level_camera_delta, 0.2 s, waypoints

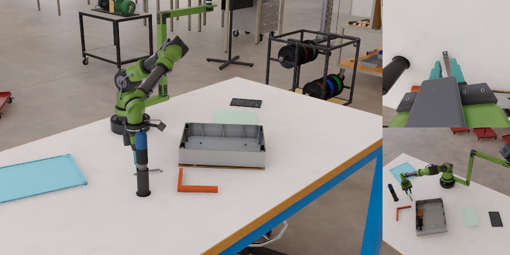R -179 759 1481, 4 100 1, -26 0 97, 26. Camera 803, 0 39 92, 100 0 0

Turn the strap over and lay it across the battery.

R522496506499500505500
